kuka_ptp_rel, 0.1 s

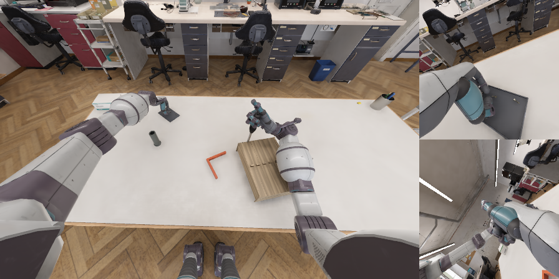R joints 23 19 -1 86 128 -88 10, 550 -157 301, -60 75 28, 80 58 17, 0, tips 86 116 98, 31 47 92, 7 37 75. L joints 68 28 -65 38 67 -35 16, 929 344 15, 0 -18 -98, -99 -10 2, 2, tips 24 -43 133, 27 -75 136, 8 -55 93. Torso joints 552. Base. Camera 123 4 762, 59 1 -81, 2 -100 0

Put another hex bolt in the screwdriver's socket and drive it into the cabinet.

R: PTP_REL {A1 -0.56, A2 0.21, A3 -0.31, A4 1.72, A5 -1.64, A6 0.04, A7 -1.72}
L: PTP_REL {A1 -0.06, A2 0.05, A3 0.13, A4 -0.11, A5 0.29, A6 0.06, A7 -0.36}
L: GRIP(1.4)
